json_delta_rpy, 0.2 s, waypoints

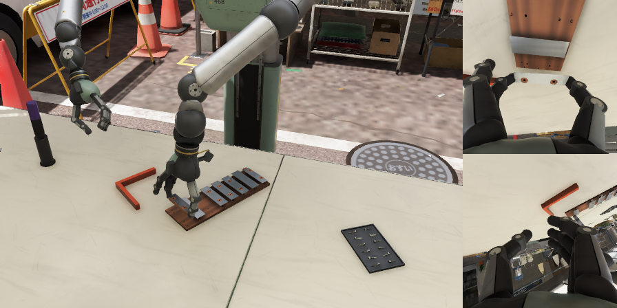R 522 -333 143, 50 50 -71, -48 84 26, 25, tips 0 -22 145, 23 21 146, 0 21 147, -23 21 147. L 686 8 63, 16 -12 -98, 53 85 -2, 81, tips 0 52 145, 23 -78 145, 0 -47 146, -23 -77 145. Base. Camera 1494 392 808, -80 -24 -56, -29 96 1

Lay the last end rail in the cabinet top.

{"right": {"position": {"x": 0.0, "y": -2.6, "z": -1.3}, "rotation": {"roll": -0.8, "pitch": -0.7, "yaw": 0.4}, "thumb": {"thumb_x": 0.0, "thumb_y": -0.1, "thumb_z": 0.4}, "index": {"index_x": 0.0, "index_y": 0.3, "index_z": 0.0}, "middle": {"middle_x": 0.0, "middle_y": 0.6, "middle_z": 0.1}, "ring": {"ring_x": 0.0, "ring_y": 0.6, "ring_z": -0.2}}, "left": {"position": {"x": -0.1, "y": 0.1, "z": -19.6}, "rotation": {"roll": 0.0, "pitch": -0.8, "yaw": -0.5}, "grip": 0.53, "thumb": {"thumb_x": 0.0, "thumb_y": -12.4, "thumb_z": 0.0}, "index": {"index_x": 0.0, "index_y": 0.3, "index_z": 0.1}, "middle": {"middle_x": 0.0, "middle_y": 18.3, "middle_z": -1.7}, "ring": {"ring_x": 0.0, "ring_y": -0.1, "ring_z": -0.1}}, "base": {"forward": 0.0, "left": -0.2, "turn_left": 0.0}}
